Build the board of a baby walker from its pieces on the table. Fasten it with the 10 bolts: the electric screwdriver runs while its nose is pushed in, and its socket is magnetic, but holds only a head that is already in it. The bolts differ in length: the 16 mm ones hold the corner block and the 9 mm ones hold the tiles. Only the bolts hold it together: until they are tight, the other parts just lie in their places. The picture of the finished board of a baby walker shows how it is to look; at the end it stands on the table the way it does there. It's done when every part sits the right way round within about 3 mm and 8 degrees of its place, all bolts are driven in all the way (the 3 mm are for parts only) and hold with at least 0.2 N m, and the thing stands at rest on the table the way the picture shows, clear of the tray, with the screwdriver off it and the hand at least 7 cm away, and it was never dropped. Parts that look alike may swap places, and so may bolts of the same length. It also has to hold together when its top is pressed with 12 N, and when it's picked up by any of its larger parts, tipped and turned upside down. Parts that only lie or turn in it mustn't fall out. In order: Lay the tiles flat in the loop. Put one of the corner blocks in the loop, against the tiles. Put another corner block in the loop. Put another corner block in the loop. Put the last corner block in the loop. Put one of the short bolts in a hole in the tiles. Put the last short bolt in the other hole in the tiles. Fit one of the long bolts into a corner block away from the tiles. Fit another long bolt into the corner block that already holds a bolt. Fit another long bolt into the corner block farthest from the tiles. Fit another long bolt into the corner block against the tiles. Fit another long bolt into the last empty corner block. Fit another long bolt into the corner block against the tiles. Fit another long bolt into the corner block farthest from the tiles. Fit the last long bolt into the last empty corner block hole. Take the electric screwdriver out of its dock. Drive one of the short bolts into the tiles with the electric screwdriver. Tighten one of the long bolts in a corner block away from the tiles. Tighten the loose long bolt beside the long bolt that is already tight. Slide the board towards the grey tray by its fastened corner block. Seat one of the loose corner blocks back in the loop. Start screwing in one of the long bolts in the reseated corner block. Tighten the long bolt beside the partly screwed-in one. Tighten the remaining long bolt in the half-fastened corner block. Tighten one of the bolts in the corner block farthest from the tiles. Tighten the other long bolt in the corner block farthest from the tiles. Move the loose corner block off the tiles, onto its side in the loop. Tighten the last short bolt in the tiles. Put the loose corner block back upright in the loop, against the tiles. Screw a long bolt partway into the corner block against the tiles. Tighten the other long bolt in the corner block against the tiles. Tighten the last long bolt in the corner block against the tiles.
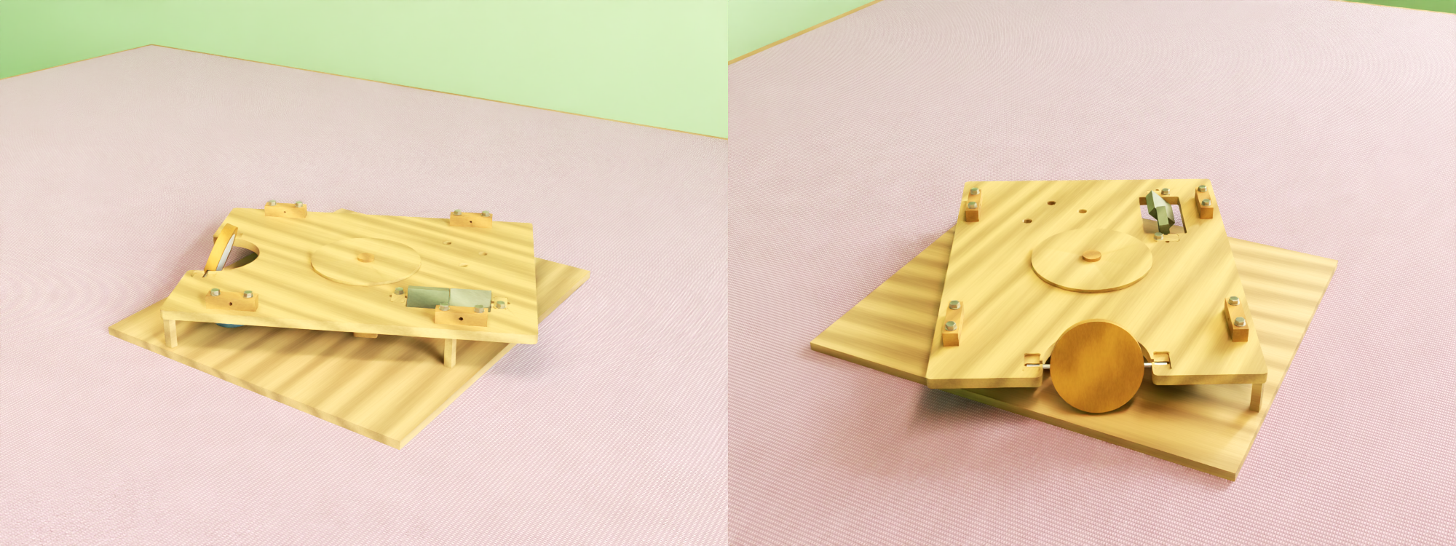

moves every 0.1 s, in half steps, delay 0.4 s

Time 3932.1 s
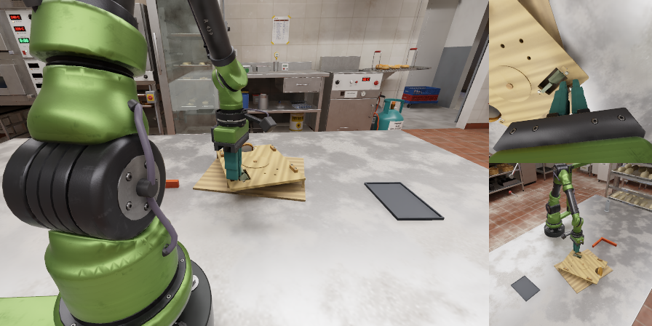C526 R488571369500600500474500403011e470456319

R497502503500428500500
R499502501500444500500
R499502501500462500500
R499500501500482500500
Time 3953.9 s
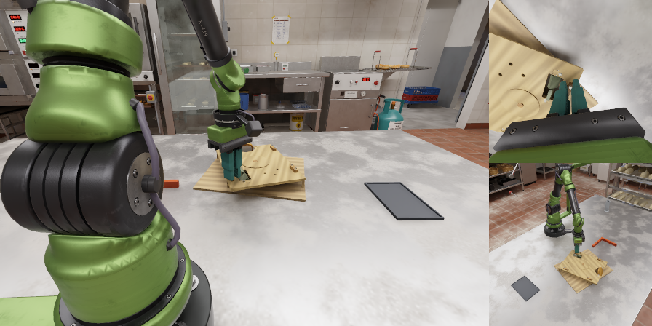C526 R487571370501600500431500428011e467457320

hold
hold
hold
hold
hold
R499500501
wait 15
R500500500500500500489
hold
hold
hold
hold
hold
hold
hold
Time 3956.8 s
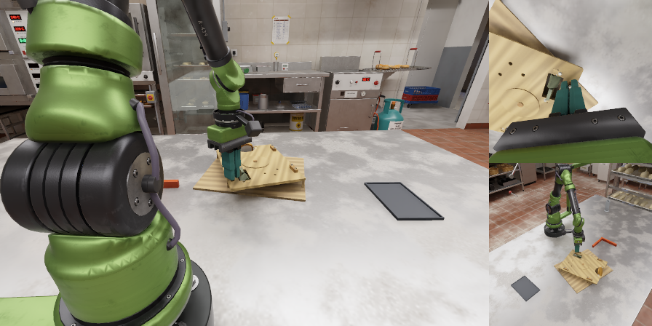C526 R487571370501600500431500428006e467457320

hold
hold
hold
hold
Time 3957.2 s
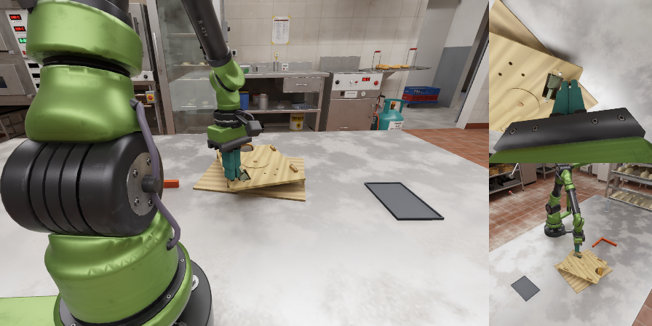C526 R487571370501600500431500428005e467457320

hold
R499502499
R499504499
R500506497
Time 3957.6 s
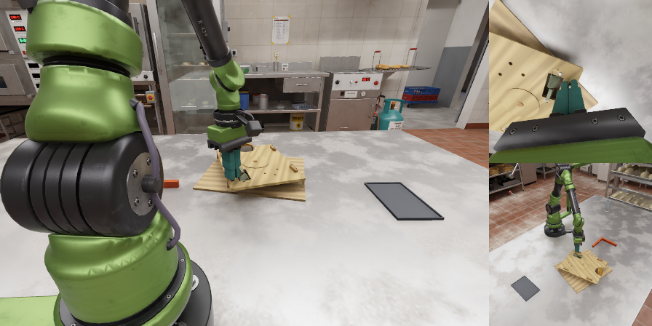C526 R487571370501600500431500428005e467457320

R500510497
R498512496
R498514496
R498516496
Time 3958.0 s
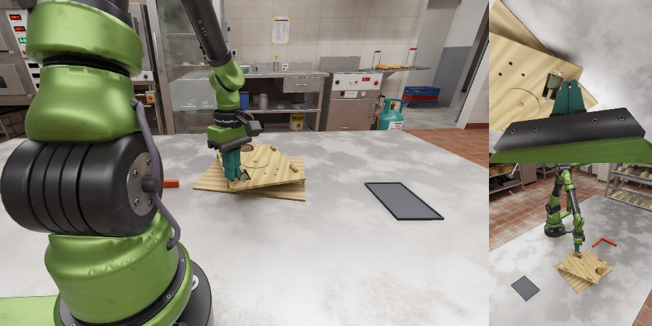C526 R487571370501600500431500428005e467457320

R498518496
R498520496
hold
hold
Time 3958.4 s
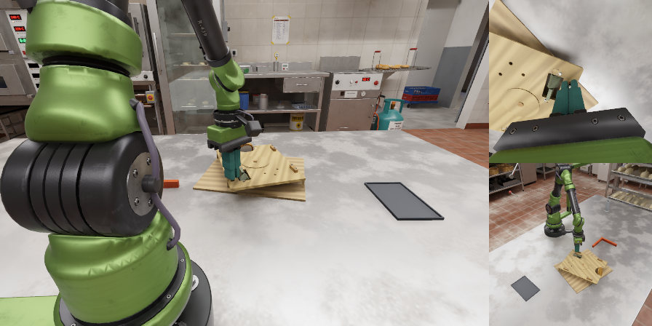C526 R487571370501600500431501428005e467457320

hold
hold
hold
hold
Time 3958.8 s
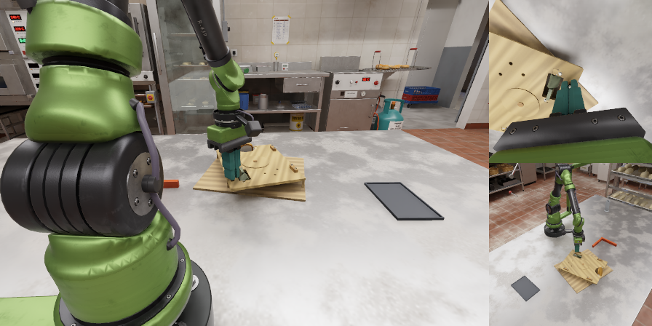C526 R487571370501600500431501428005e467457320

R500522494
hold
R500524494
hold
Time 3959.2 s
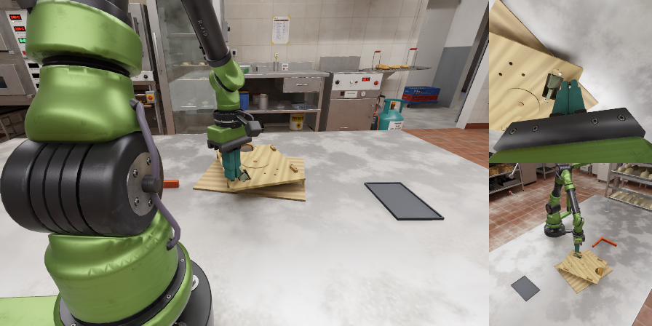C526 R487571370501600500431501428005e467457320

R500526494
hold
hold
hold
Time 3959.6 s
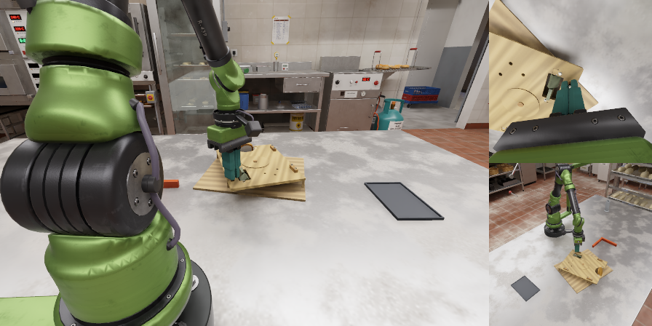C526 R487571370501600500431501428005e467457320

hold
R500526494499502501500
R498526496499512501500
R498526496499524501500
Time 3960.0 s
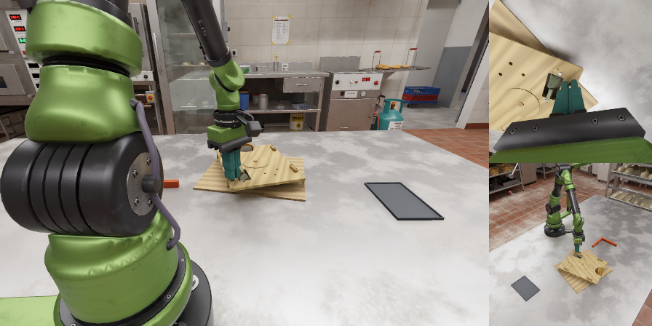C526 R487571370501600500431501428005e467457320

R497526494500528500500
R497526494500530500500
R497526494497530500500
R497526494499530501500
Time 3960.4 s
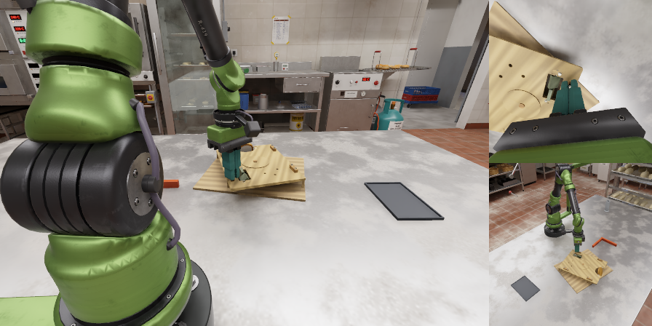C526 R487571370500600500427500432005e467457320

R497526494499530501500
R498526496499530501500
R497526494497530500500
R497526494497530500500
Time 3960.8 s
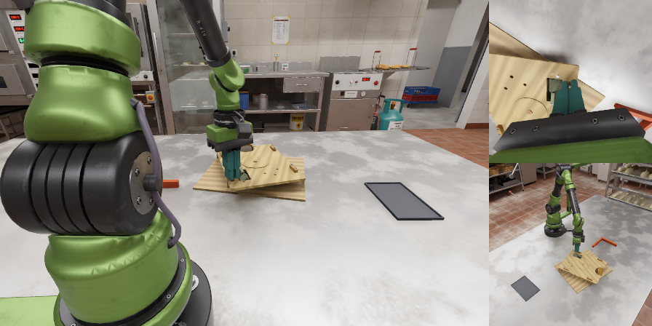C526 R487571370501600500414501448005e466457320

R497526494497530500500
R498526493499530501500
R498526493499530501500
R497526492497530500500
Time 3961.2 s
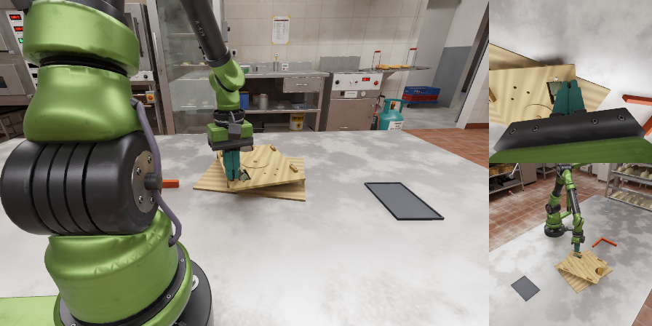C526 R486571370501600501405501467005e465457321

R497526492497530500500
R497526492497530500500
R497526492497530500500
R497526492497530500500e488510522
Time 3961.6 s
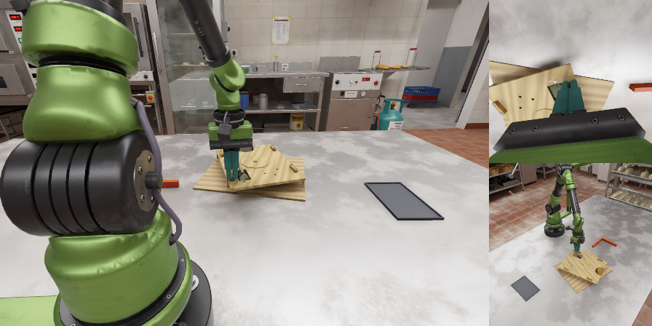C526 R486571370500600501401500488005e464457321

R497526492499530501500
R497526492499532501500
R497526492496532502500
R497526492496528502500
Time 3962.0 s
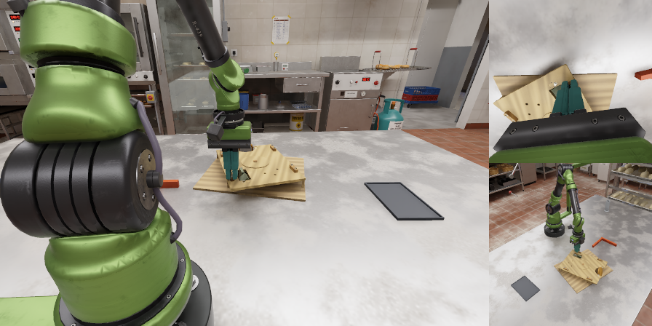C526 R487571370501600501400501508005e463457321

R497526492497518500500
hold
hold
hold
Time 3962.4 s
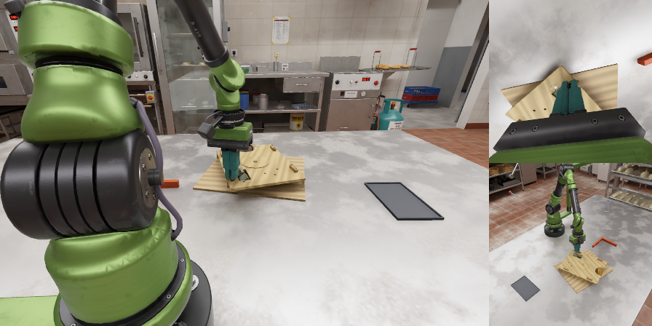C526 R487571370501600501404500529005e461457322

hold
R497524492
R497520492
R498516493
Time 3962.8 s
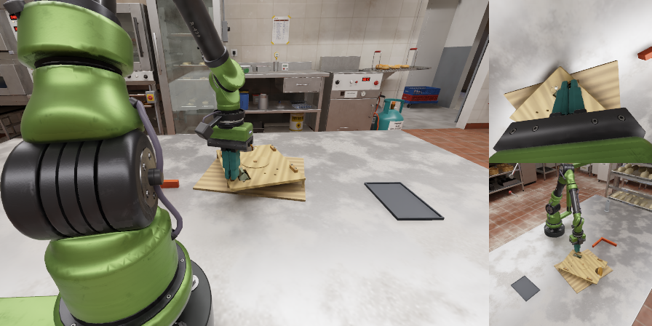C526 R487571370501600501406501534005e460457322

R498512496
R498506496
R498502496
R498498496
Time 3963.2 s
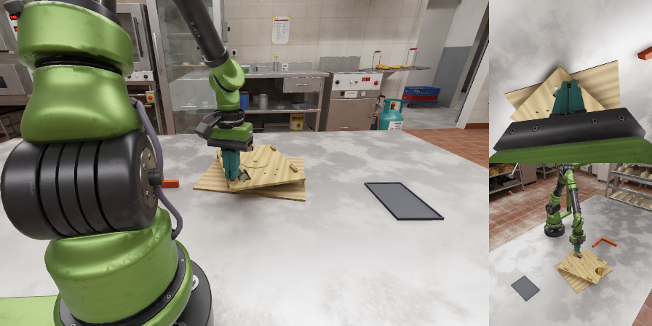C526 R487571370501600501406501534005e460457322

hold
hold
hold
hold
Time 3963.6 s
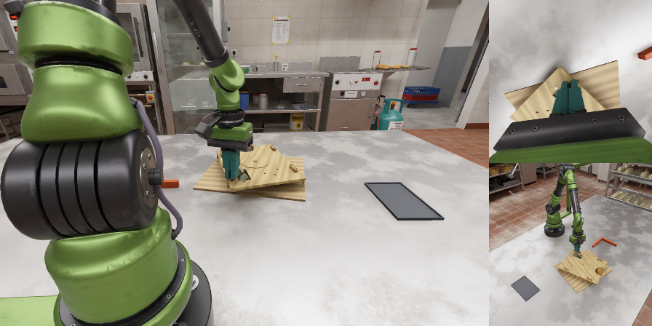C526 R487571370501600501406501534005e460457322

hold
hold
R499498499499500501514
R499498499499500501506
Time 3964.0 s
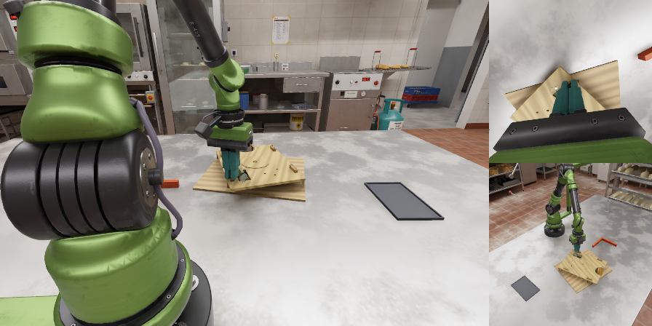C526 R486571370501600500406501534005e460457322

hold
R500500500
hold
hold
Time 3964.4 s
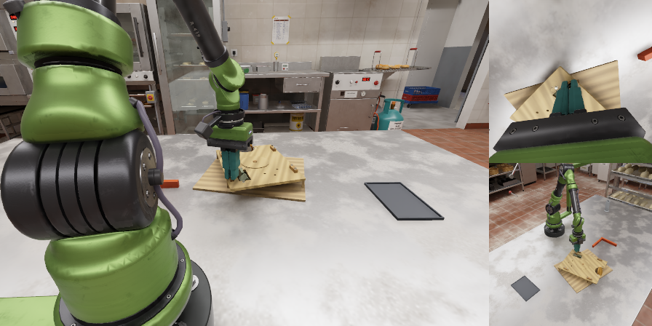C526 R486571369501600500406500534005e460457322

hold
hold
hold
hold
